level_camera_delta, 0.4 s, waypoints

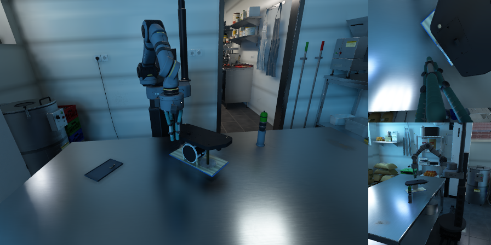R -61 355 714, -1 100 1, 63 0 78, 12. Base. Camera 512, -2 37 93, 100 5 0

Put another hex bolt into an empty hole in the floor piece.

R592475492500512500495
